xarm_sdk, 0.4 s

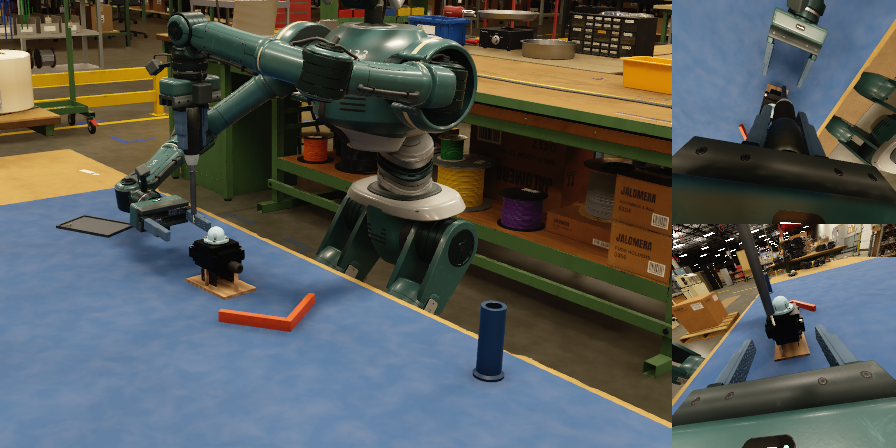R 460 -45 844, -7 99 -12, 100 7 0, 84. L 451 -26 1024, -1 -1 -100, -98 -17 1, 34. Base. Camera 1268 1432 1377, -60 -74 -30, -78 62 2
right.set_servo_cartesian([459.9, -44.9, 844.4, -178.4, -82.9, 92.6])
right.set_gripper_position(646)
left.set_servo_cartesian([451.4, -25.9, 1023.9, 179.5, -0.4, -80.0])
left.set_gripper_position(263)
base.move(0.0, 0.0, 0.0)

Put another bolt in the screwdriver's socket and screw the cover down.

right.set_servo_cartesian([458.1, -21.8, 830.7, -179.0, -82.4, 93.7])
left.set_servo_cartesian([426.5, 18.2, 1012.5, 179.6, -0.3, -80.0])
left.set_gripper_position(1)
base.move(0.0, 0.2, 0.0)
